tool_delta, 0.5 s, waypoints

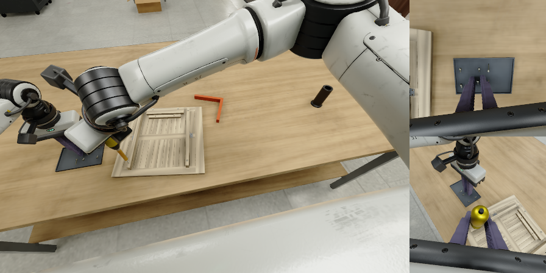R -256 360 255, -50 80 33, 55 0 84, 32. L -430 520 303, 0 100 0, -94 0 -33, 14. Base. Head -12 55. Camera 541, 0 82 57, 100 0 0

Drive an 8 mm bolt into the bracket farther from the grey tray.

R500500499500500500468 L480499496500500500496
